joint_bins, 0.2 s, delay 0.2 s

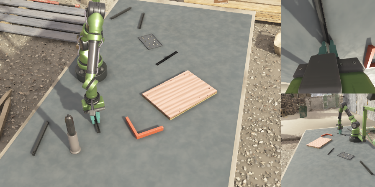R joints 42 31 -27 118 13 42 141, 157 -330 14, 0 1 -100, 83 56 0, 13. Camera 716 -1380 1203, -23 71 -66, 96 29 -2

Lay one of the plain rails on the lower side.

119 116 120 128 116 141 133 1
